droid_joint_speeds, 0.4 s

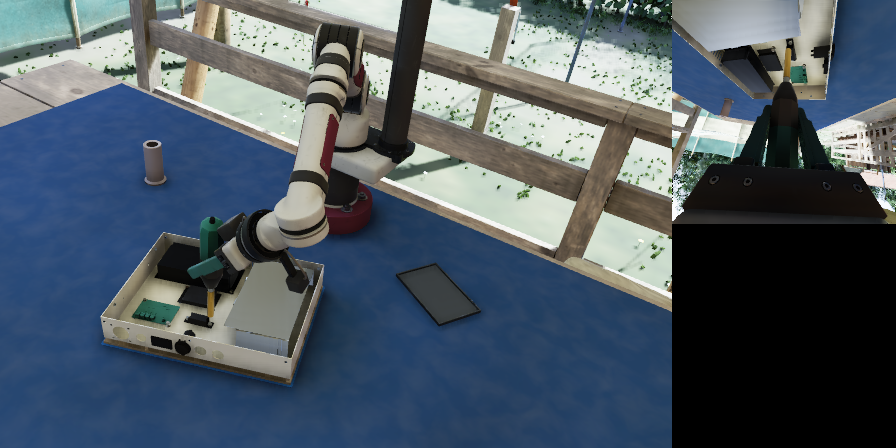R joints -25 51 72 -71 102 94, 445 41 161, -4 -72 -70, 100 2 -8, 34. Camera 969 546 768, -71 -39 -58, -54 84 9

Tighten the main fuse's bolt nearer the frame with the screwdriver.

[-0.05, 0.29, -0.42, -0.26, 0.43, -0.35, 1.00]
